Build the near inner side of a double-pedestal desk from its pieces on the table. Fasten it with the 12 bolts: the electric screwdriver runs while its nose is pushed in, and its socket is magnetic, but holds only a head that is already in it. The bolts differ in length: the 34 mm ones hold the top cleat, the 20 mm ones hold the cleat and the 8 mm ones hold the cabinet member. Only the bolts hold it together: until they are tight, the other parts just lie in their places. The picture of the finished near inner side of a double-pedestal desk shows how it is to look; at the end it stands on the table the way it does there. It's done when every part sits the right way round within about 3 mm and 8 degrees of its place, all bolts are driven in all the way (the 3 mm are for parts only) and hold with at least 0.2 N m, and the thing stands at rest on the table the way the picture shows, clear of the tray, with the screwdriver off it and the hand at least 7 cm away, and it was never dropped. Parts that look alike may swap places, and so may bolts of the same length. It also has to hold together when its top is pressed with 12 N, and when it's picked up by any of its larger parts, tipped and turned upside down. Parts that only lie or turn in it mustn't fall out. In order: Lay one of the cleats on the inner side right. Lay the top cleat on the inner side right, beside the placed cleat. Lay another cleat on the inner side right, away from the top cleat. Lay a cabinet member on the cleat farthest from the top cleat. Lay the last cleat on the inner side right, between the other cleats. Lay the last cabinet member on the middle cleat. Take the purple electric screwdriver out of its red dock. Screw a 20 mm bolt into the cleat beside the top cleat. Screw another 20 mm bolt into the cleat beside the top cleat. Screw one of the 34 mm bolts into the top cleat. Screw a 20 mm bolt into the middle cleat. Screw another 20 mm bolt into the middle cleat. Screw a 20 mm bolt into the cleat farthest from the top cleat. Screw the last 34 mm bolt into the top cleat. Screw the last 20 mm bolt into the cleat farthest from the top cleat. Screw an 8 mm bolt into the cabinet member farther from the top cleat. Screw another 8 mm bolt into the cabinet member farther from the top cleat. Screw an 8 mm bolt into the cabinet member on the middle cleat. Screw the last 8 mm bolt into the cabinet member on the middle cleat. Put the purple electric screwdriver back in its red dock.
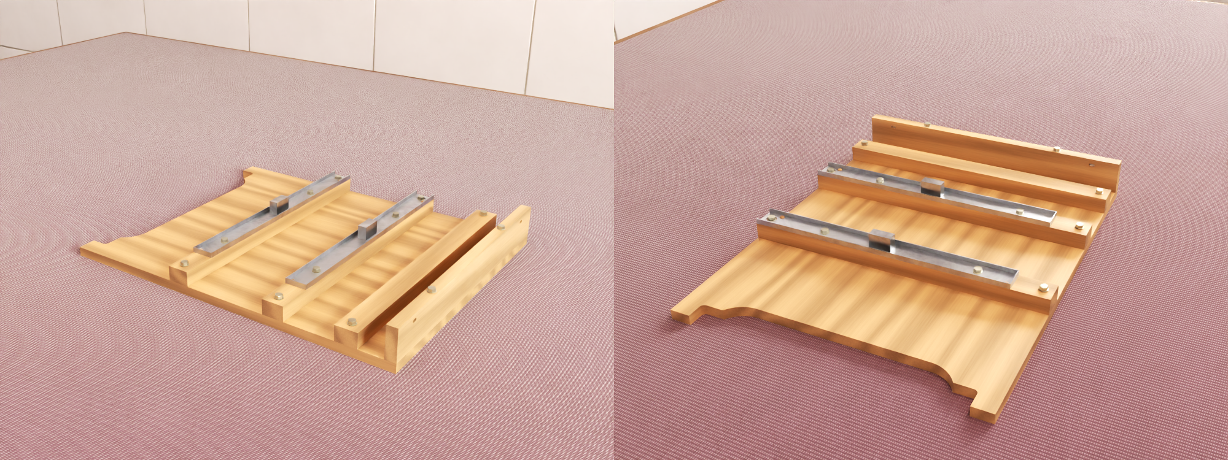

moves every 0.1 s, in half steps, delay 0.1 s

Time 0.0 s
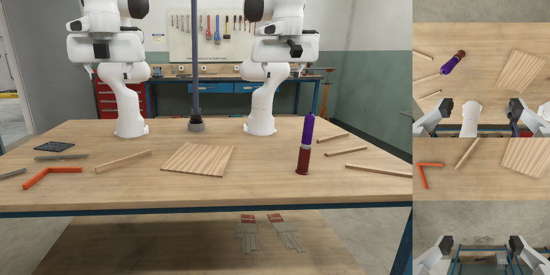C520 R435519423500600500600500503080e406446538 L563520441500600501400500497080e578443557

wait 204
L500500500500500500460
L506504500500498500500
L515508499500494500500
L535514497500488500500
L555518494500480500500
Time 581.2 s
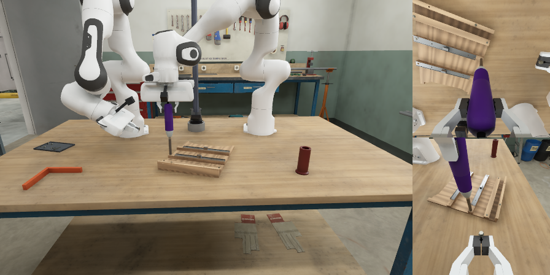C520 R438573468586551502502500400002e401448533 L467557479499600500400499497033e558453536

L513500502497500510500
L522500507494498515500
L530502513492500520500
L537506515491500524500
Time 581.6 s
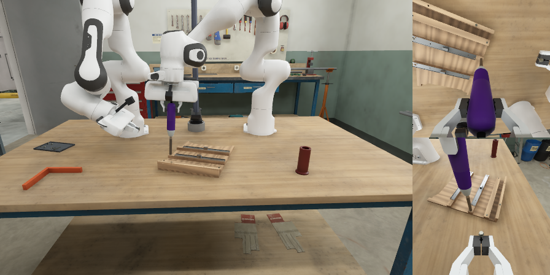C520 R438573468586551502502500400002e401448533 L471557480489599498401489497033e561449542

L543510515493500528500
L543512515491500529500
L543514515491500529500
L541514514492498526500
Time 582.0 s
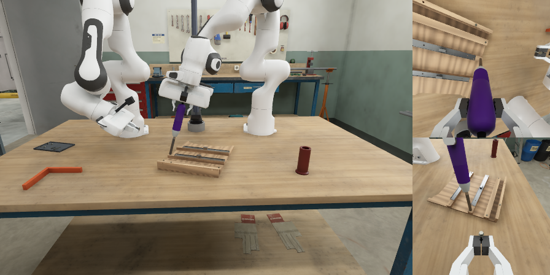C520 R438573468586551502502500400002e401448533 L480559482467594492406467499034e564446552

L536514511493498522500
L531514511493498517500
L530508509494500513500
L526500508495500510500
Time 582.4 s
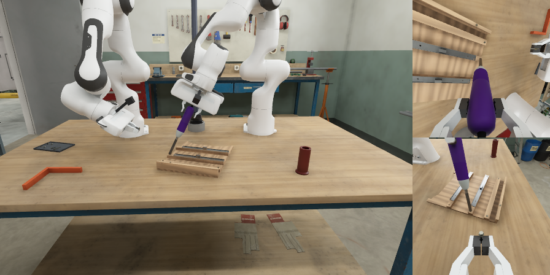C520 R438573468586551502502500400002e401448533 L486561484454588488412453500034e564445555

R506502500 L523482500
R515504499 L521466493503500501500
R534508499 L523446481505500496500e502494567
R552512499 L528434471507500496500
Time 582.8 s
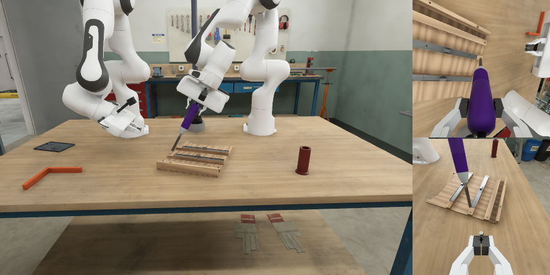C520 R440573468586551502502500400002e401448533 L491557484452587488413451501034e565444562

R577518501 L531426460509502495500
R592522502 L533424455511502494500
R599526504 L531428454511500494500
R598526502 L524438460509500497500
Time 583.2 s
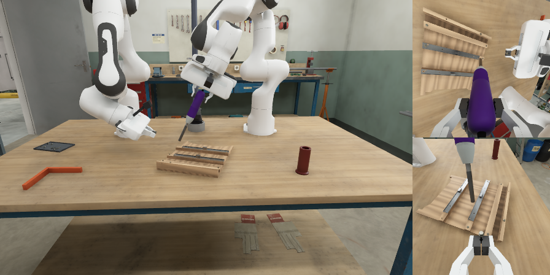C520 R457577468586551502503500400002e406450529 L497542476456590494410456498034e565444573

R590522503 L517454471506502498500
R579518503 L512468479504502499500
R558514503 L504482488
R537510504
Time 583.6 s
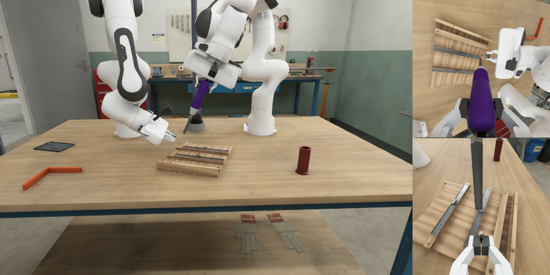C520 R475582469586551502503500400002e412453524 L501533470458591498409458497034e565444573

R517504501
hold
R500500500 L500498500501500502500
hold
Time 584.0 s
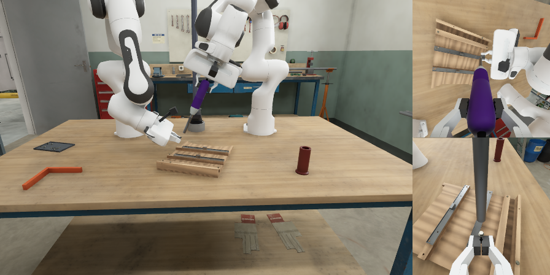C520 R478583469586551502502500400002e414455522 L501533470458591499409458497034e566444573

hold
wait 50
R500500500500500500505
R502498499
R503496501
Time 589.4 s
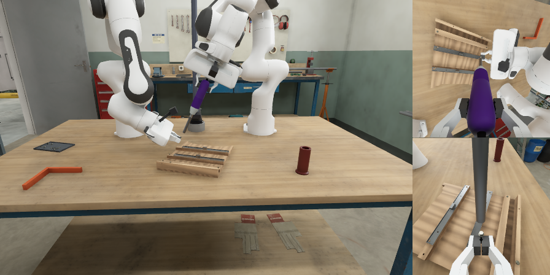C520 R478583469586551502502500400002e414455522 L501533470458591499409458497034e566444573

R507492502
R509488501
R509486501
R508486499
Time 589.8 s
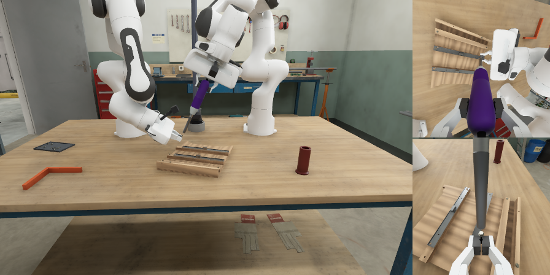C520 R480580469586551502502500400002e414454524 L501533470458591499409458497034e566444573

R506486500
R506488500
R504490501
R506490500
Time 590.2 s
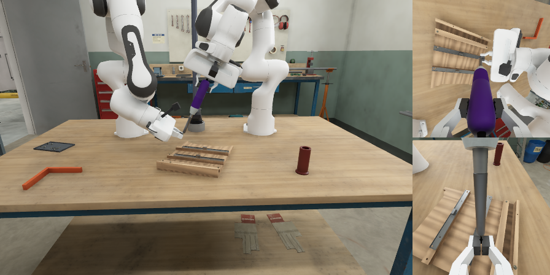C520 R481578469586551502502500400002e414453525 L501533470458591499410458497034e566444573

R506488500
R506488500
R504490501
R504492501
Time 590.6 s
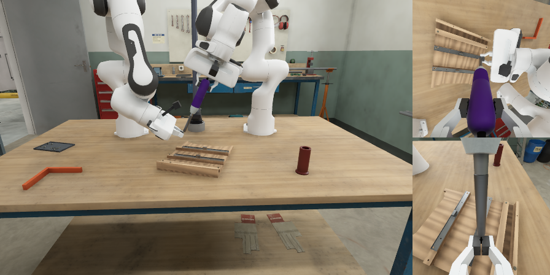C520 R481577469586551502502500400002e414452527 L501532470458591499410458497034e566444573

hold
hold
hold
R502498499
R502500499
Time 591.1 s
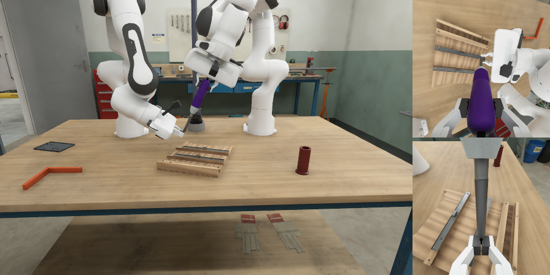C520 R481577469586551502502500400002e414452527 L501533470458591499409458497033e566444573

R502502499
R500502500
R500502500
hold
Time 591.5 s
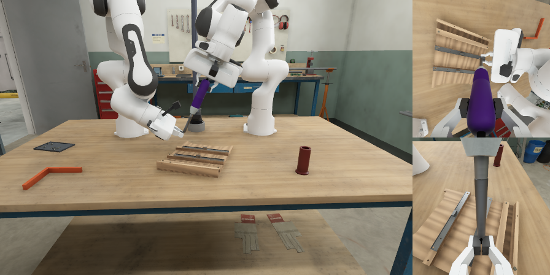C520 R481577469586551502502500400002e414452526 L501533470458591499409458497033e566444573

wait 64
R502500499500500500514
R502500499500500500508
hold
hold
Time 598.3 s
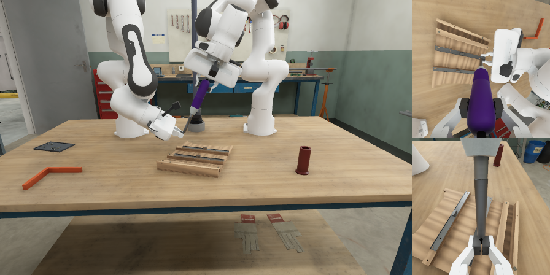C520 R481578469586551502502500400006e414452526 L501533470458591499409458497033e565444573

hold
hold
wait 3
R498500501
R496498499
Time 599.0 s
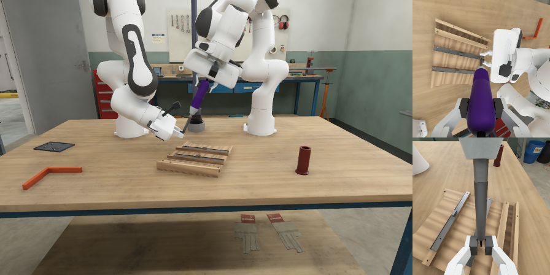C520 R481578469586551502502500400010e414452526 L501533470458591499409458497033e566444573

R491494499
R485490499
R477488500
R468486500498498501500 L503500501
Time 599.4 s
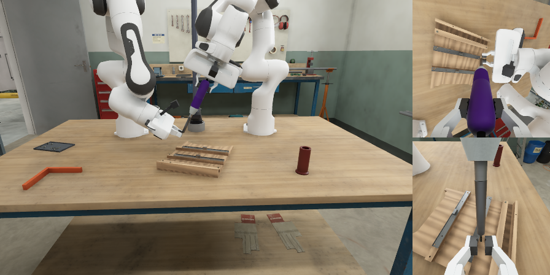C520 R478576469586551502502500400010e413451528 L501533470458591499409458497033e566444573

R463486502492494503500 L510502505501500496500
R460490505485490505500 L520506510499500492500
R458496508479486505500 L534512518499500485500
R459502510475482507500 L548518528500500477500e484506541
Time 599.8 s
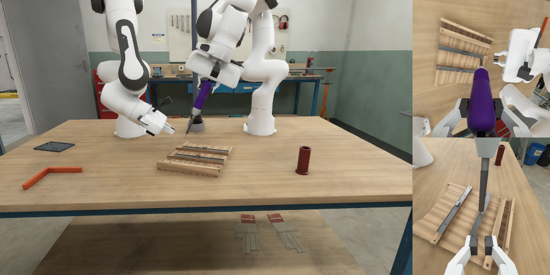C520 R471574470585553502508492401010e411449532 L503534472462592499408462497033e565444574

R459504510471480508500 L558520535500500470500
R460506512471480508500 L566524539502500468500
R457504510471480508500 L565526537502500468500
R458502512471480508500 L562528534500500470500
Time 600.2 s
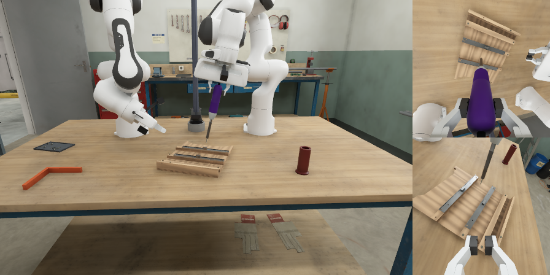C520 R461575473581558502525470408010e408447536 L518540480485599500401485496033e561446585

R460500512471478508500 L548526528500500477500
R460500514474478509500 L534526520501500485500
R460500512474478509500 L518520511501500491500
R459500510473478507500 L510514503
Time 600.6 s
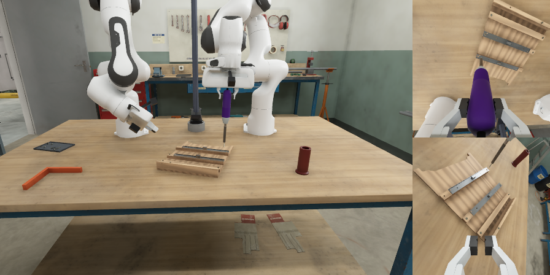C520 R454575475578563502539455419010e407446539 L525545484497600500400497497033e560447589

R458502508473478507500 L503506501
R459502510474476509500
R459500510474476509500 L498498501
R459498510475476508500
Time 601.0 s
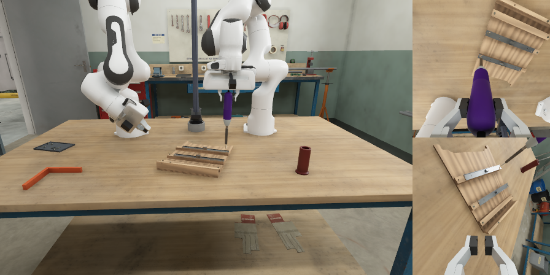C520 R444575477573568502556442441010e404444545 L526547484498600500400498496033e560447589

R459500510475476508500 L500498500499500498500
R461500509475476508500
R459502510475474508500
R458502512475474508500
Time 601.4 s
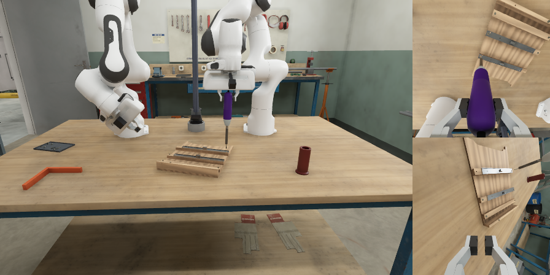C520 R435575479569573502568436464010e403443549 L526547484499600500400499496033e559447589

R457502510477474508500
R460502512477474508500
R462502511477474508500
R460500512477472508500
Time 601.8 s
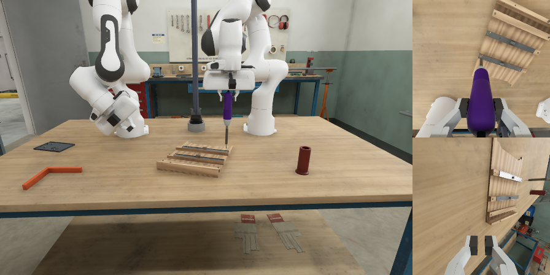C520 R427575482564576502576436490010e401443552 L526547484499600500400499496033e559447589

R457502510478472510500
R459502510478472510500
R460504512479472507500
R460506512479472507500
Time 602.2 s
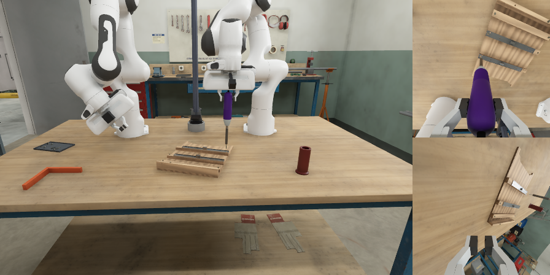C520 R419575483560580502579441514010e400443555 L526547484499600500400499496033e559447589

R460506512480472509500
R460506512480472509500
R457506510482470508500
R460506512482470508500
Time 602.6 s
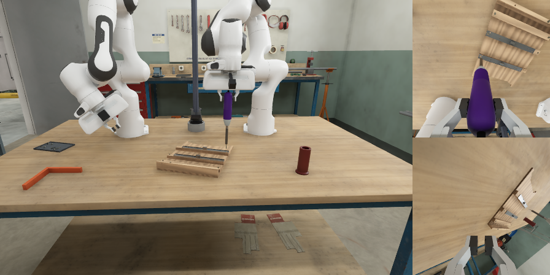C520 R409577486554584502576450542010e399442557 L526547484499600500400499496033e559447589

R461504509482470508500
R459506510482470508500
R459506510484470508500
R460506512484470508500
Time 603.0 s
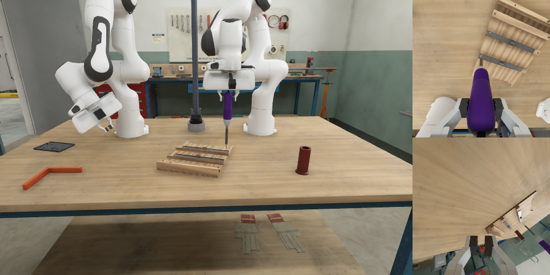C520 R400578488549587502566461564010e398442558 L526547484499600500400499496033e559447589

R460506512484470508500
R460508512484468510500
R460510512484468510500
R458510512486468509500
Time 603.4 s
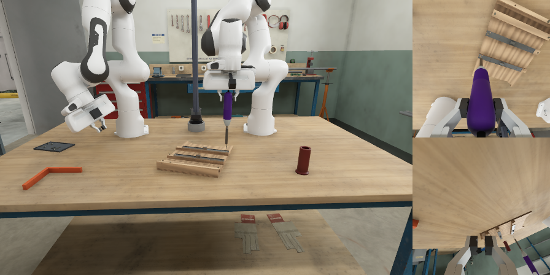C520 R393579490544590502552472581010e397442559 L526547484499600500400499496033e559447589

R458510512486468507500
R459508510486468507500
R459508510486468509500
R457510510486468509500
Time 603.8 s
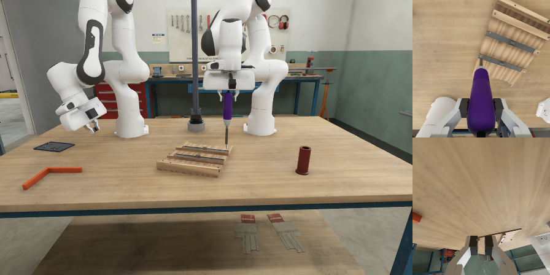C520 R383581493538592502529486594010e395442558 L526547484499600500400499496033e559447589

R460510512488468508500
R460508512488468508500
R459506510489468510500
R459508510489466510500
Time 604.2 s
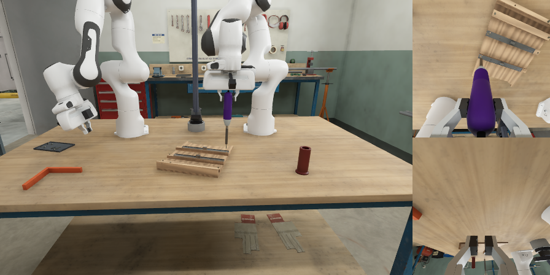C520 R374583495532595502506496600010e393443557 L526547484499600500400499496033e559447589

R459510510490466508500
R460512512490466508500
R458512512490466508500
R458510512491466510500
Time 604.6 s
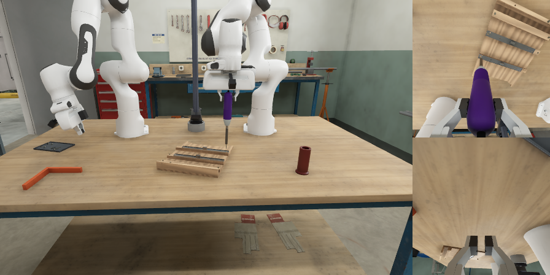C520 R367585497527596502483503599010e392443555 L526547484499600500400499496033e559447589

R458512512492468509500
R458512512492466509500
R457512510492466509500
R457512510492466509500
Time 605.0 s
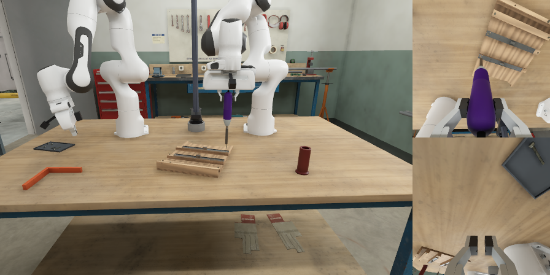C520 R358587500521598502458507591010e390444552 L526547484499600500400499496033e559447589

R459514510494466508500
R460516512494466508500
R460516512494466508500
R460514512496466508500
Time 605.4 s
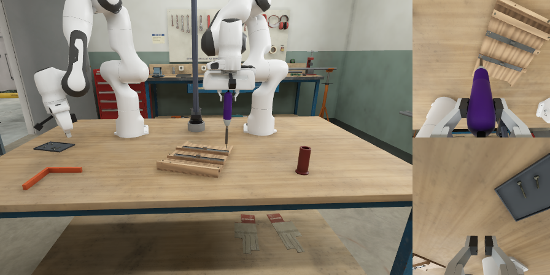C520 R348590503514599502434508574010e387445546 L526547484499600500400499496033e559447589

R459512510497464510500
R459514510497464510500
R465514510496468508500
R469512508498474507500e478508491
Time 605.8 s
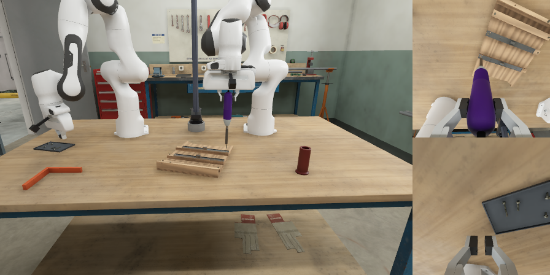C520 R340593504509600502418506557010e385447542 L526547484499600500400499496033e559447589

R471510508498478507500
R469512508500476506500
R467516507498472507500
R470520506498474505500
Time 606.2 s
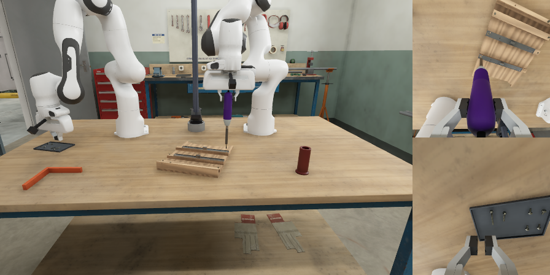C520 R333596506503600503407501537010e376449541 L526547484499600500400499496033e559447589

R479524505497482503500
R486522503499490503500
R495520504498496501500e473512495
R500512500
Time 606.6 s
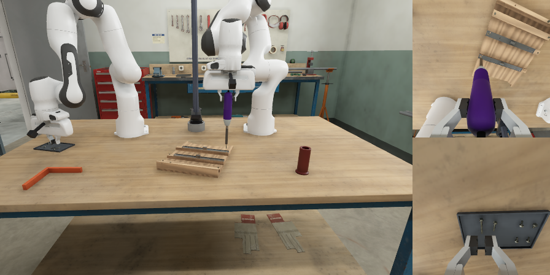C520 R330600507501600502404500528010e369452540 L526547484499600500400499496033e559447589

R500506500500500500500
L500498500
hold
hold
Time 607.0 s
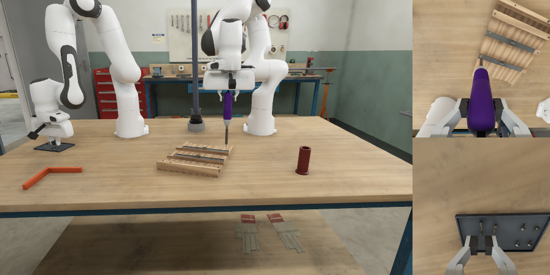C520 R330601507501600502404500528010e368452540 L526547484499600500400499496033e559447589

hold
hold
hold
hold
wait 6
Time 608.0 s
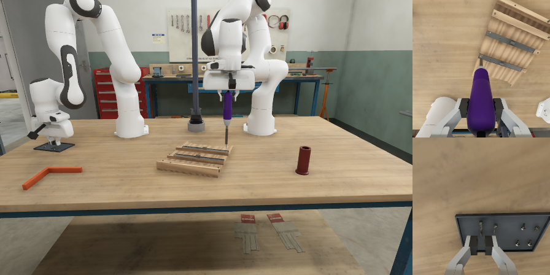C520 R330601507501600502404500528010e368452540 L526547484499600500400499496033e559447589

hold
hold
hold
hold
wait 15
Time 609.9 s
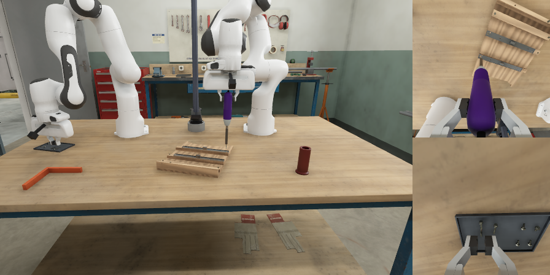C520 R330601507501600502404500528010e368452540 L526547484499600500400499496033e559447589

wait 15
L500500500
R500504500 L503502501
R500508500 L503504501
R500512500 L502506499
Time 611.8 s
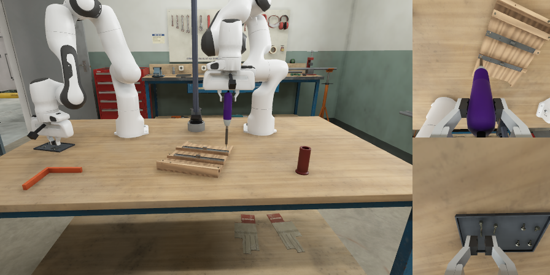C520 R330601507501600502404500528010e368453540 L526547485499600500400499496033e559447589

R500516500499500503500 L502508499
R502518499 L504510499
R502516499 L502510499
R499512498 L502510499
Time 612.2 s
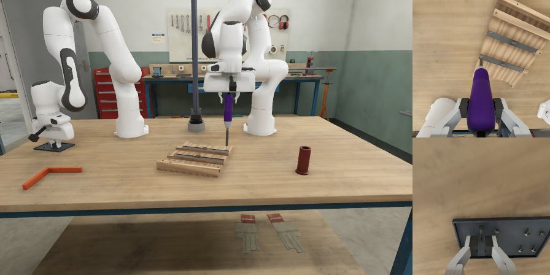C520 R330604507500600502404499528010e366455537 L526549484499600500400499496033e560447587

R500508500 L501508502
R500506500 L500506500
L500504500
hold
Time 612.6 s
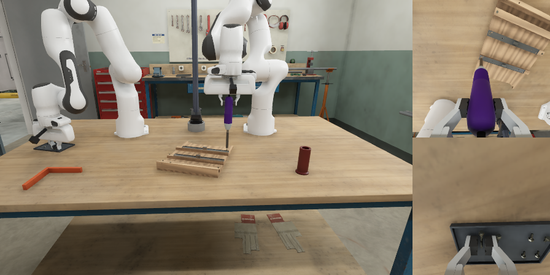C520 R330606507500600502404499528010e364456536 L526551484499600500400499496033e560446586

R500500500500500500490
hold
hold
hold
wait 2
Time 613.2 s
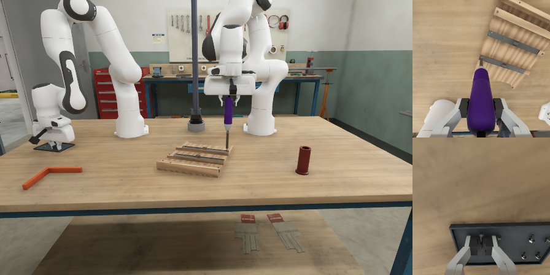C520 R330607507500600502404499528004e364456536 L527552484499600500400499496033e560446586

hold
hold
hold
hold
hold
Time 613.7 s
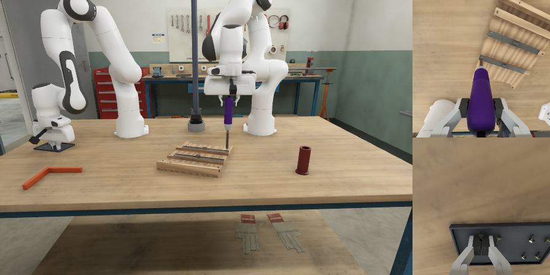C520 R330607507500600502404499528002e364456536 L526552484499600500400499496033e560446586

hold
hold
Re469504540 Le547484471
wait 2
R501500502 L497498499
